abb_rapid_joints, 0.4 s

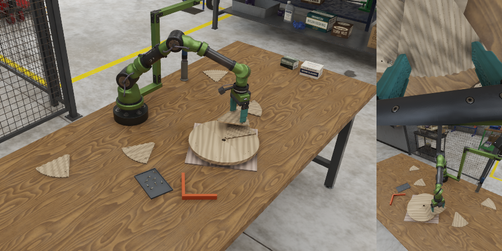R joints -25 43 8 74 -26 75 -51, 452 254 90, -1 1 -100, -88 47 1, 89. Camera 1272 -1065 1079, -53 63 -57, 76 65 2
MoveAbsJ [-24.5,43.2,7.6,74.1,-26.3,74.6,-50.6], vmax, fine, tool0;
g_MoveTo 88.6;

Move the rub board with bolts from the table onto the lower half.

MoveAbsJ [-20.6,51.6,2.9,58.3,-26.4,83.3,-46.2], vmax, fine, tool0;
g_MoveTo 94.0;
